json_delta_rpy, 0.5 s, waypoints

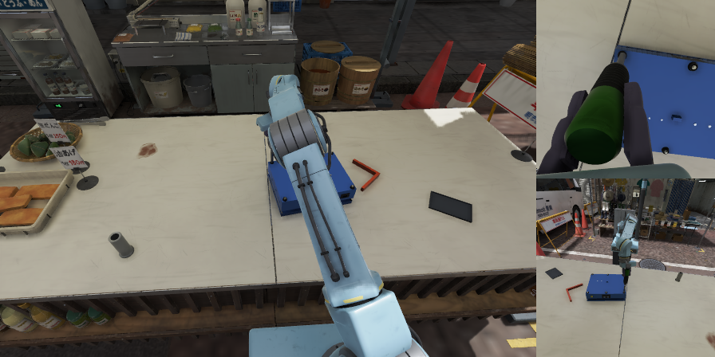R 799 111 258, 32 11 -94, 50 -86 7, 30. Base. Camera 20 180 807, 69 -4 -72, -6 -100 0

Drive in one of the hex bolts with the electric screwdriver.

{"arm": {"position": {"x": 0.3, "y": -1.4, "z": -0.8}, "rotation": {"roll": -0.6, "pitch": -0.2, "yaw": 0.0}, "grip": 0.00}}
